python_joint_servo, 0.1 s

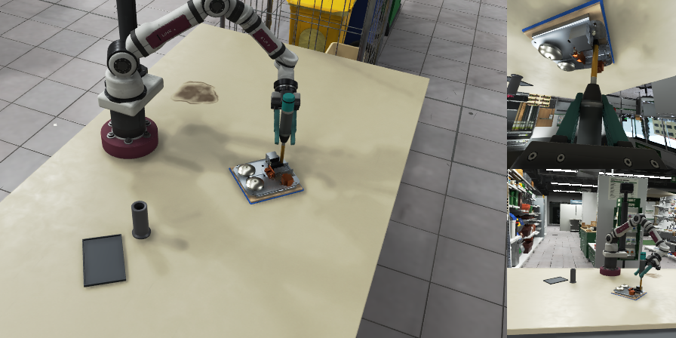R joints -31 51 86 -83 84 111, 473 57 890, 31 -76 -57, 93 37 1, 33. Camera 786 -1160 1820, -24 73 -64, 93 36 7
arm.servo_j([-0.545, 0.894, 1.499, -1.453, 1.458, 1.942])
arm.gripper.move(0.033)

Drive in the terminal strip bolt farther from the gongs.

arm.servo_j([-0.547, 0.891, 1.500, -1.456, 1.464, 1.940])
arm.gripper.move(0.000)
